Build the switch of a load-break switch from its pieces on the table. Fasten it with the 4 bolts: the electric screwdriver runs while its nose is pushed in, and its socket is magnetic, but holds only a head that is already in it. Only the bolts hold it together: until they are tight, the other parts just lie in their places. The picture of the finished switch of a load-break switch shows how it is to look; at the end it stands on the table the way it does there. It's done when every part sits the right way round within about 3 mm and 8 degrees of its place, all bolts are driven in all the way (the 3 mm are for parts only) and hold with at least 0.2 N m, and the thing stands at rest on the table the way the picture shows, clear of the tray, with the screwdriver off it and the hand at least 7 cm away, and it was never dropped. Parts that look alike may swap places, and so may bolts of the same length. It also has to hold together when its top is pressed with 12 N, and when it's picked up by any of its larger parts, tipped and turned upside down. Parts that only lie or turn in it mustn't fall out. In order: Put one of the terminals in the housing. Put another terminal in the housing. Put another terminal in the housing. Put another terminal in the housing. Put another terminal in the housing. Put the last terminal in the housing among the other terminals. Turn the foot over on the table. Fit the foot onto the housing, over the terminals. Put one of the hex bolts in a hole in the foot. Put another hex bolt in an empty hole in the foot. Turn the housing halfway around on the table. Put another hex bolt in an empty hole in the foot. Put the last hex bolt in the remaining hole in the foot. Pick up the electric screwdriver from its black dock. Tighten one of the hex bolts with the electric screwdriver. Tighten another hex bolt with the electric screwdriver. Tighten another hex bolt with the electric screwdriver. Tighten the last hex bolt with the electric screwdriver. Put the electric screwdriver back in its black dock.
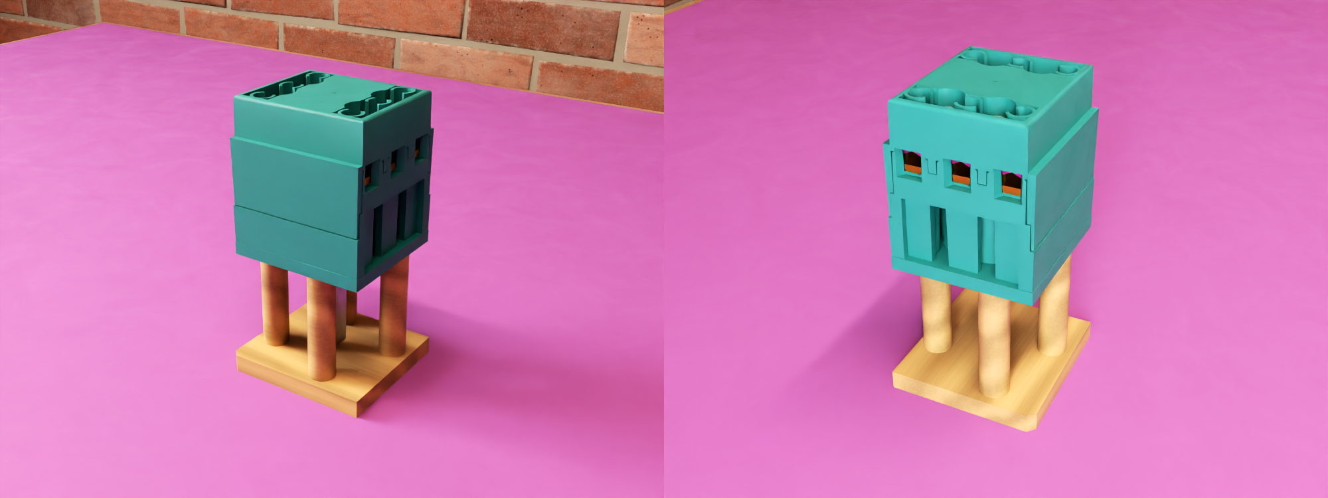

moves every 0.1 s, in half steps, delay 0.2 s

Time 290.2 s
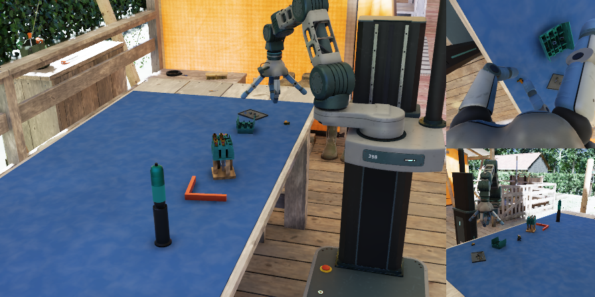C524 R548671768500600499486501599020t500480657i624500638m500519658r376500639e571572706

R560518572
R550516562
R540510548
R528506533
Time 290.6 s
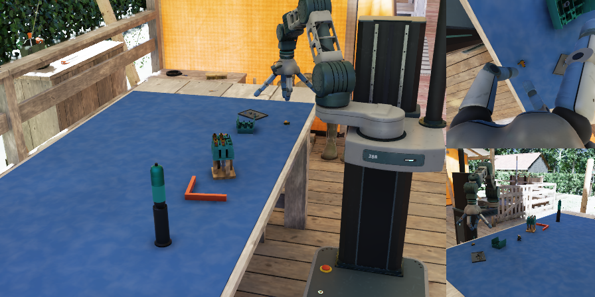C524 R561674783500600499486501599020t500480657i624500638m500519658r376500639e576577719

R517502521
R508502513
hold
hold
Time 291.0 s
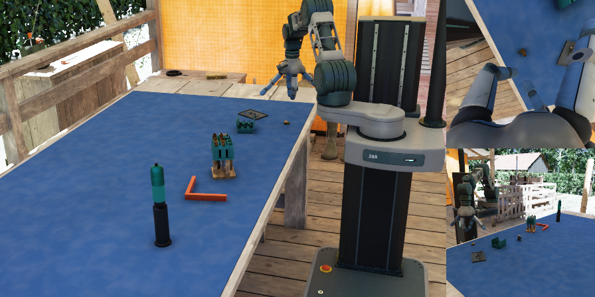C524 R567675790500600500486500599020t500480657i624500638m500519658r376500639e579580726

hold
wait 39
R498500499500502500500
R497504498500516500500
R495510497500532500500
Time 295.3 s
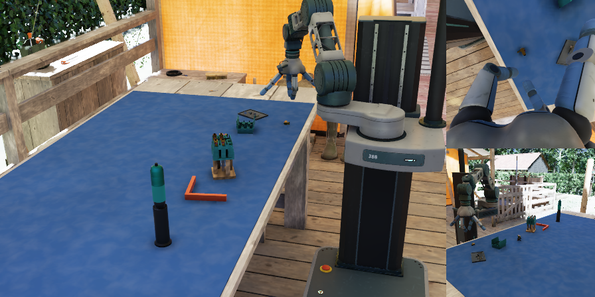C524 R567675790500600500486500599020t500480657i624500638m500519658r376500639e579580726

R492516497500554500500
R492520497500572500500
R493524496500584500500
R493526496500590500500
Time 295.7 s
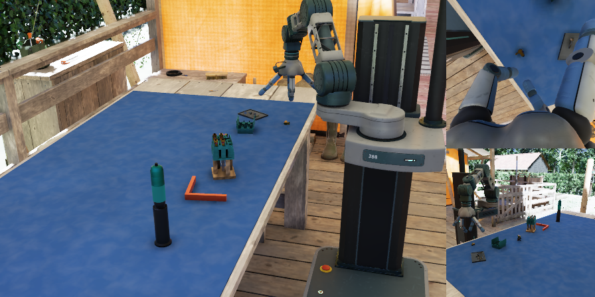C524 R566677790500600500508500600020t500480657i624500638m500519658r376500639e579581726

R493528496500592500500
R492528494500592500500
R490528493500592500500
R492528494503592499500
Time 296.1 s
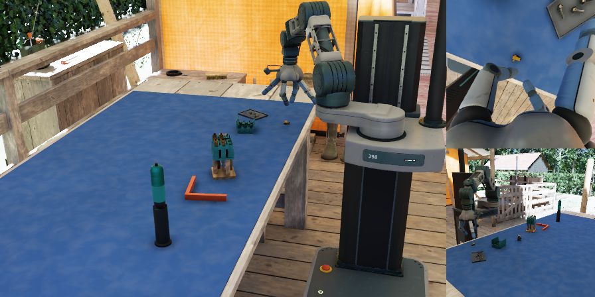C524 R564683789500600500566500575020t500480657i624500638m500519658r376500639e577584726

R491528496503588499500
R490528493500584500500
R491532496500568500500
R494536498500548500500
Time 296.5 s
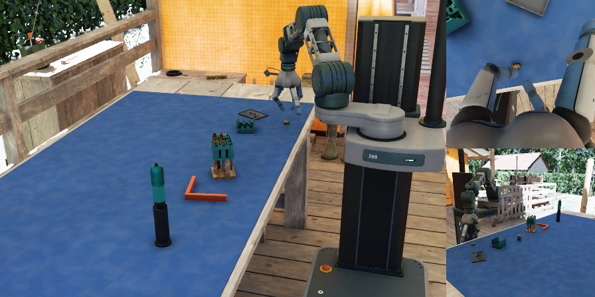C524 R562688788501600500598499520020t500480657i624500638m500519658r376500639e575587727

R497536498500524500500
R498532499502508501500
R500520500
hold
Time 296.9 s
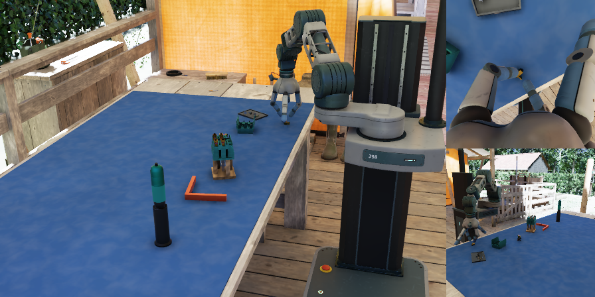C524 R561696787501600500598499483020t500480657i624500638m500519658r376500639e574591728

hold
hold
hold
hold
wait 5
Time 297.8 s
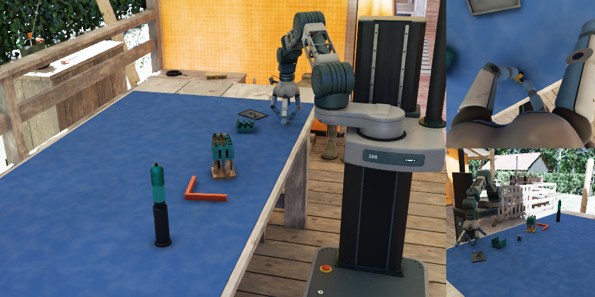C524 R561698787500600500598500482020t500480657i624500638m500519658r376500639e573592729

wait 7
R501506498
R501514498
R501516498
R500514500
hold
hold
